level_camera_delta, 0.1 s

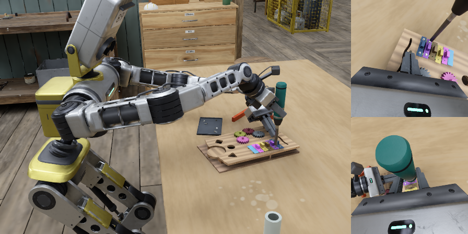R 321 518 1090, 68 71 19, 26 0 -96, 33. L 334 647 1174, 39 63 -67, -86 0 -50, 2. Base. Camera 691, -2 43 90, 100 4 0

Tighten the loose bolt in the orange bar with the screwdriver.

R500501500500500500468 L500503500501500500498 B500500500
